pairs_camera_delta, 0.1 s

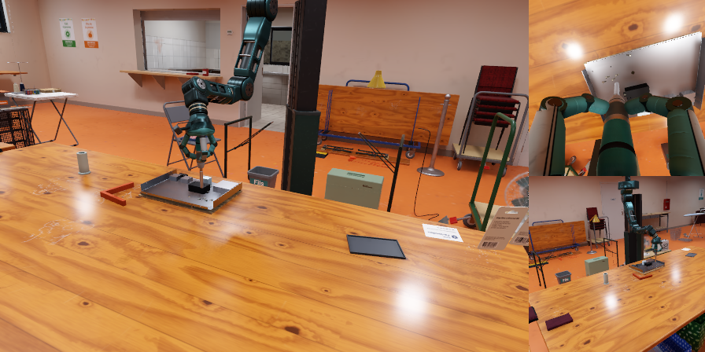R -217 -53 1123, -3 94 35, -38 -33 86, 24, tips 0 -21 135, 18 10 134, -17 10 134. Base. Camera 494, 5 -94 -34

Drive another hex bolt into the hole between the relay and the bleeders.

position x=+0 y=-1 z=+0 rotation rx=-0.1 ry=+0.0 rz=+0.0 grip=-15 thumb thumb_x=+0 thumb_y=+13 thumb_z=-9 index index_x=-13 index_y=-14 index_z=-12 middle middle_x=+12 middle_y=-7 middle_z=-9 | base forward=+0 left=+0 turn_left=+0.0
